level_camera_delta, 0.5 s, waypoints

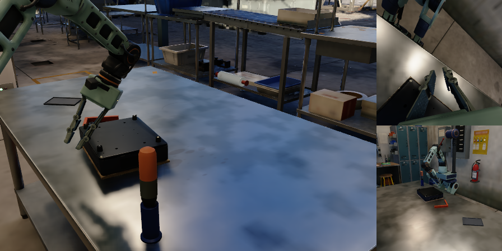R -317 416 909, -51 82 -26, -86 -50 10, 24. Base. Camera 532, 0 38 92, 100 1 0

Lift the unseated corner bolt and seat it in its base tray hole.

R514498496518438480500 B500500500
